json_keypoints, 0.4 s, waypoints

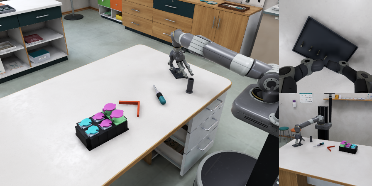R 710 -156 28, -5 -4 -100, -99 11 5, 6, tips 0 -16 158, 30 125 157, 0 13 160, -30 125 157. Base. Camera -129 1197 915, 55 -61 -57, -74 -67 1
{"arm": {"points": [716.5, -151.6, 148.2, 722.9, -157.3, 27.8, 697.4, -154.5, 29.0], "thumb": [0.0, -15.8, 158.1], "index": [30.3, 124.8, 156.6], "middle": [0.0, 13.1, 159.9], "ring": [-30.3, 124.6, 157.1]}, "base": [0.0, 0.0, 0.000]}

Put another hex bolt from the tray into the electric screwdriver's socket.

{"arm": {"points": [713.5, -151.9, 124.9, 720.8, -157.8, 4.6, 695.6, -154.7, 5.6], "thumb": [0.0, -15.4, 158.3], "index": [30.3, 124.1, 157.3], "middle": [0.0, 13.5, 160.1], "ring": [-30.3, 124.9, 156.8]}}
